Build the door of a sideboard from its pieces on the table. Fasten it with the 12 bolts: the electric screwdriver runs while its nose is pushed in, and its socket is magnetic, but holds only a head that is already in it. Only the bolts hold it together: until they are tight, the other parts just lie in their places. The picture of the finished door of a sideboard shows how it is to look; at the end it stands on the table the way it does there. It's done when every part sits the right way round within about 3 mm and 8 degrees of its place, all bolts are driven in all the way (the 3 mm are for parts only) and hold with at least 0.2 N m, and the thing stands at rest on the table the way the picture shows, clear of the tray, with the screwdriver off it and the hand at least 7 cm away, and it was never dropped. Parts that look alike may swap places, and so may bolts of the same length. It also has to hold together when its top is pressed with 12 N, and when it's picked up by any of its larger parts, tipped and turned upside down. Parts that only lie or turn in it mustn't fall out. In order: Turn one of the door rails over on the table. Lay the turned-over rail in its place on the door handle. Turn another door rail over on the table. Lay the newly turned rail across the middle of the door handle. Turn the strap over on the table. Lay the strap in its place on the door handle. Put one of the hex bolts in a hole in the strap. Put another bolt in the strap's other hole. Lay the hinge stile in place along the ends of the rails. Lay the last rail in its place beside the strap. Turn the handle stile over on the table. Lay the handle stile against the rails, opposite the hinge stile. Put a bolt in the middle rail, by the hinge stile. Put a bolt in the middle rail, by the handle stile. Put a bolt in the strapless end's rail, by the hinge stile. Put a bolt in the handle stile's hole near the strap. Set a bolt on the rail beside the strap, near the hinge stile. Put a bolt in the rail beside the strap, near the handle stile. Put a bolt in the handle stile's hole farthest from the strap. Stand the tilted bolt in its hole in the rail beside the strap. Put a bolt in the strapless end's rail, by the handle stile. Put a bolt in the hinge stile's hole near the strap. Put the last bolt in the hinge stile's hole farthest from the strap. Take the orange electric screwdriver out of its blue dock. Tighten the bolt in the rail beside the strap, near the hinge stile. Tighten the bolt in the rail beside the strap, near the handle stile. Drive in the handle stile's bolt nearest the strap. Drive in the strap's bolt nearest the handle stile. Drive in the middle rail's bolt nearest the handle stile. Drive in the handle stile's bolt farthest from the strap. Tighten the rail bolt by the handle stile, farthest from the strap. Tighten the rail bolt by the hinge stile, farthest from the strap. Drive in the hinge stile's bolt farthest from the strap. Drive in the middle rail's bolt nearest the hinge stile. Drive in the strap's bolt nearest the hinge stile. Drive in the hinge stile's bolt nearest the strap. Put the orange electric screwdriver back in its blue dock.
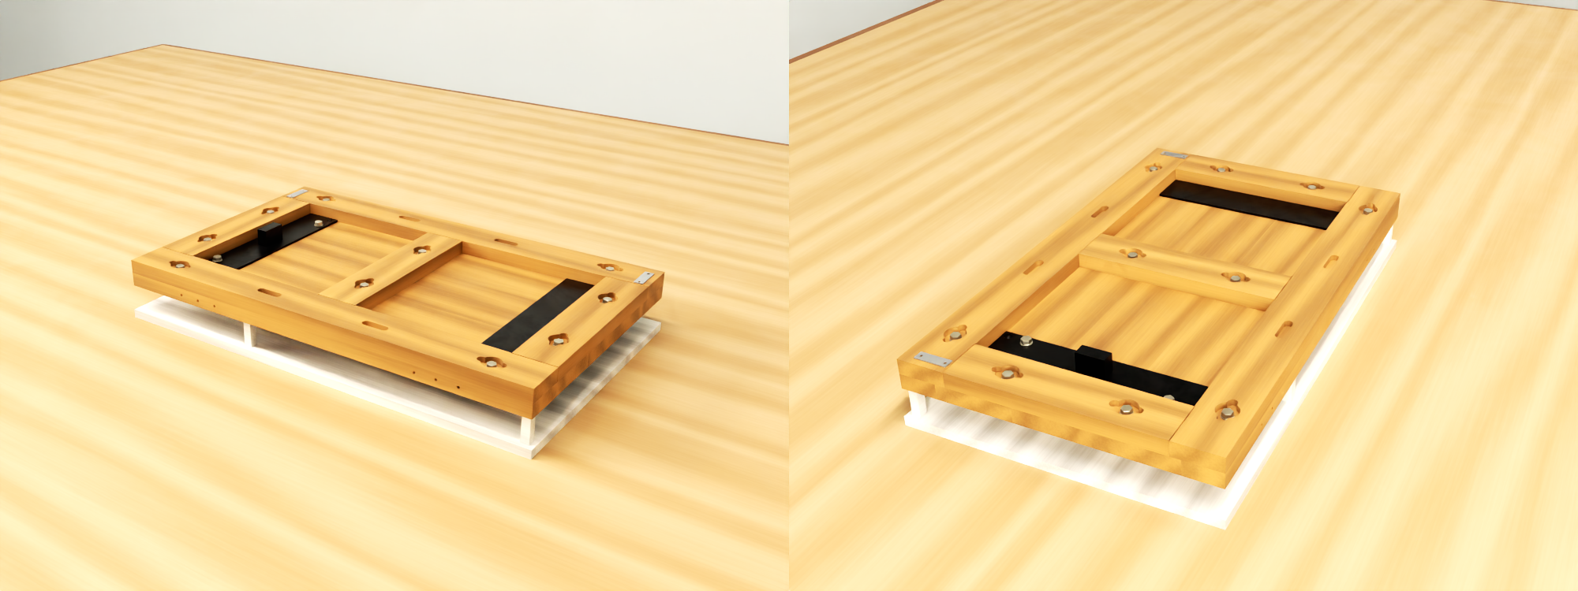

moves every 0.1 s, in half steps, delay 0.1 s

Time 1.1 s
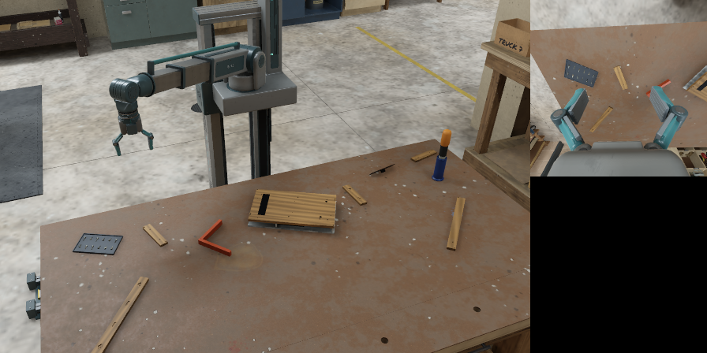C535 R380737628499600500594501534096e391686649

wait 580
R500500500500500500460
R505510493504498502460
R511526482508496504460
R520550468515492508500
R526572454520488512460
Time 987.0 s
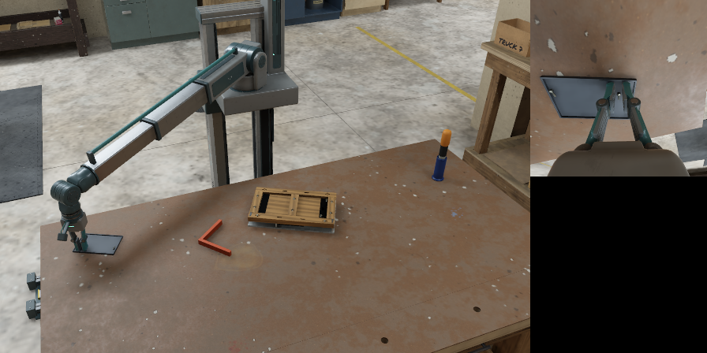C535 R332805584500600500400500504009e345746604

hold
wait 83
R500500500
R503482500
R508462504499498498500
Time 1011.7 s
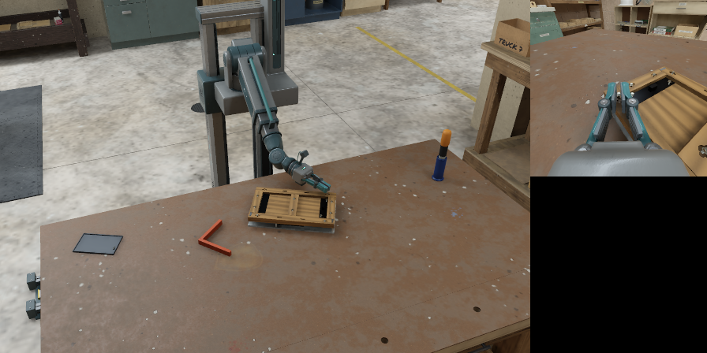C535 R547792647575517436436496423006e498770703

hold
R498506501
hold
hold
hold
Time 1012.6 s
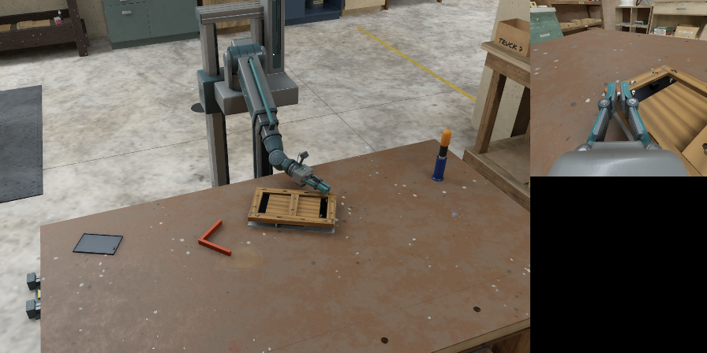C535 R548794647575517436436496423006e498772703

hold
hold
hold
hold
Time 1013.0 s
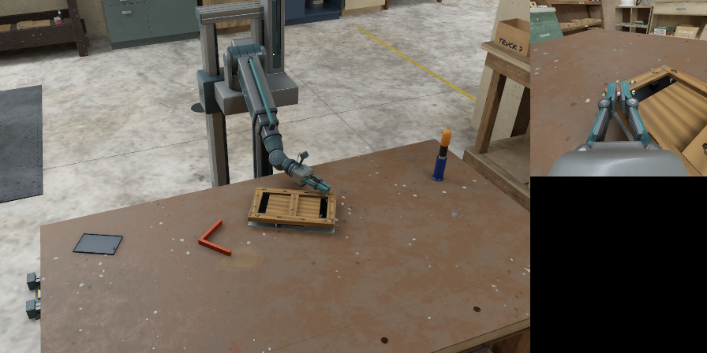C535 R548794647575517436436496423006e498772703

hold
hold
R500504500
hold
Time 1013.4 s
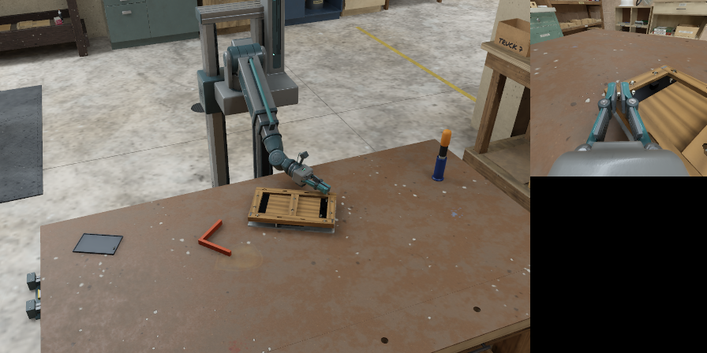C535 R548794647575517436436496423006e498772703

R503504500
hold
hold
hold
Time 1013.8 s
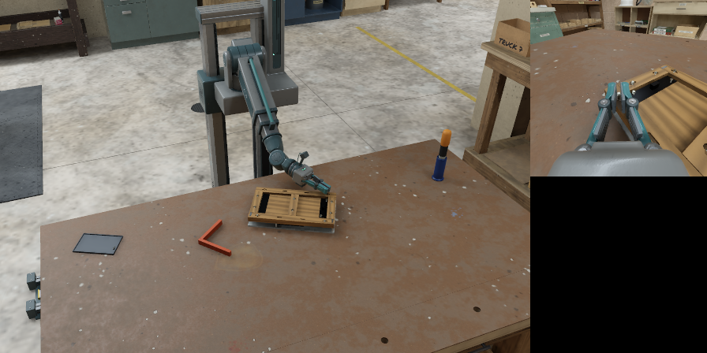C535 R548794648575517436436496423006e498772703

hold
R502504499
hold
hold
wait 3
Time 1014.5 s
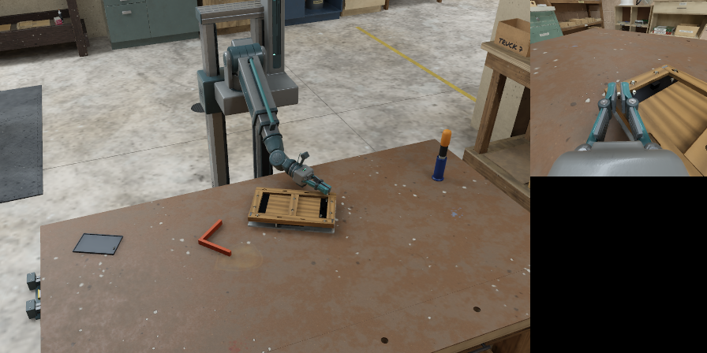C535 R548794647575517436436496423006e499772703

hold
hold
hold
hold
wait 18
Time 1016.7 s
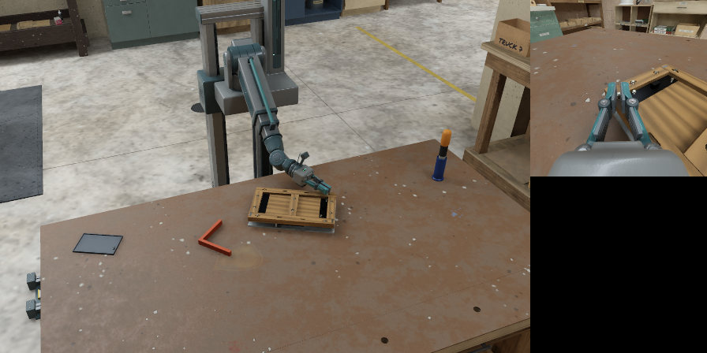C535 R548794647575517436436496423006e499772703

hold
hold
hold
hold
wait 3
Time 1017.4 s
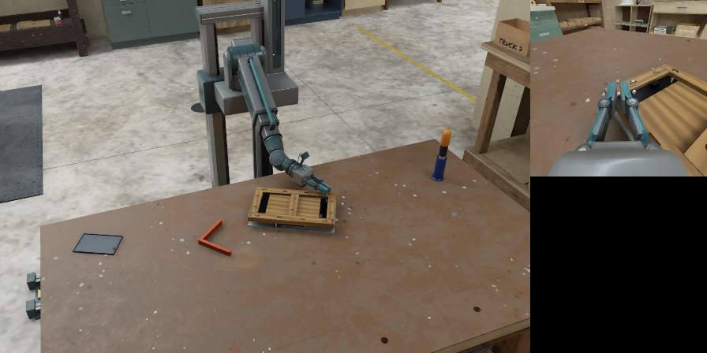C535 R548794647575517436436496423006e499772703

hold
hold
hold
hold
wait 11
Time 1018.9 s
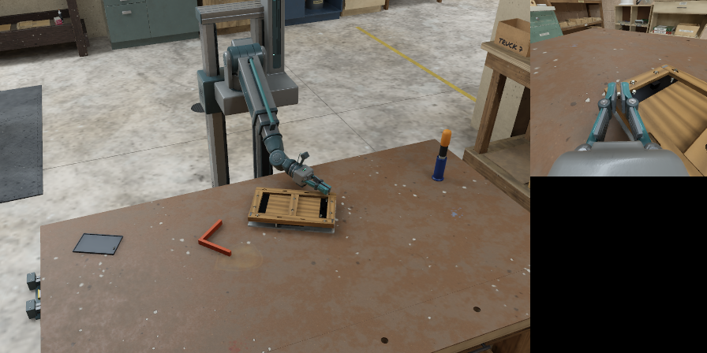C535 R548794647575517436436496423006e499772703

hold
hold
hold
hold
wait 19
